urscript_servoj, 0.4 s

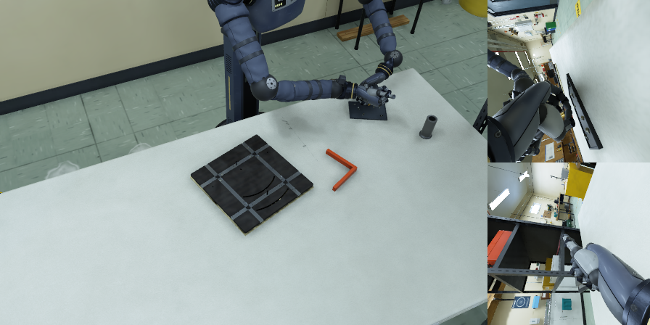R joints 49 10 -96 78 117 48 60, 560 161 198, 33 87 36, 92 -21 -35, 0, tips 65 95 80, 22 33 64, 5 30 59, -12 26 53, -28 40 72. L joints 17 48 -46 84 -54 51 9, 470 171 24, 66 -56 -50, 64 76 0, 0, tips 18 -40 106, 19 -52 108, 7 -44 67, -10 -42 59, -21 -41 53. Torso joints 738. Base. Camera 1246 -1119 1369, -49 41 -77, 64 77 0
servoj([0.8638, 0.1678, -1.6833, 1.3662, 2.0414, 0.8344, 1.0449]) # right
rq_move(255) # right
set_thumb([0.065, 0.095, 0.080]) # right
set_index([0.022, 0.033, 0.064]) # right
set_middle([0.005, 0.030, 0.059]) # right
set_ring([-0.012, 0.026, 0.053]) # right
set_little([-0.028, 0.040, 0.072]) # right
servoj([0.3037, 0.8460, -0.8093, 1.4681, -0.9345, 0.8888, 0.1638]) # left
rq_move(255) # left
set_thumb([0.018, -0.040, 0.106]) # left
set_index([0.019, -0.052, 0.108]) # left
set_middle([0.007, -0.044, 0.067]) # left
set_ring([-0.010, -0.042, 0.059]) # left
set_little([-0.021, -0.041, 0.053]) # left
set_torso([0.738])
set_base([0.000, 0.000, 0.0000])

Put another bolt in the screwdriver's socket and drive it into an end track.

servoj([0.8648, 0.1689, -1.6824, 1.3713, 2.0498, 0.8332, 1.0362]) # right
set_thumb([0.064, 0.096, 0.080]) # right
set_index([0.021, 0.034, 0.062]) # right
set_middle([0.005, 0.032, 0.059]) # right
set_ring([-0.011, 0.028, 0.051]) # right
set_little([-0.028, 0.040, 0.069]) # right
servoj([0.3142, 0.8453, -0.8154, 1.4807, -0.9419, 0.8803, 0.1831]) # left
set_thumb([0.018, -0.045, 0.104]) # left
set_index([0.020, -0.047, 0.105]) # left
set_middle([0.007, -0.045, 0.064]) # left
set_ring([-0.010, -0.043, 0.056]) # left
set_little([-0.021, -0.041, 0.052]) # left
